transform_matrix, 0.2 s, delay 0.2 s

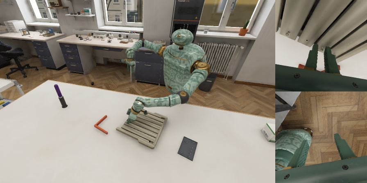R 412 -391 151, 0 0 -100, 17 -98 -1, 58. L 712 185 49, 34 -24 -91, 58 81 0, 15. Base. Camera 977 821 823, -39 -71 -58, -88 47 0
right matrix: 0.985 0.174 -0.001 0.412 0.174 -0.985 0.005 -0.391 0.000 -0.005 -1.000 0.151; gripper: 0.058
left matrix: -0.739 0.583 0.337 0.712 0.532 0.812 -0.240 0.185 -0.413 0.002 -0.911 0.049; gripper: 0.015
base: 0.000 0.000 0.000

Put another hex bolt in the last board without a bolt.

right matrix: 0.985 0.174 -0.001 0.412 0.174 -0.985 0.005 -0.390 0.000 -0.005 -1.000 0.151
left matrix: -0.751 0.602 0.271 0.699 0.576 0.798 -0.178 0.210 -0.324 0.023 -0.946 0.076; gripper: 0.017
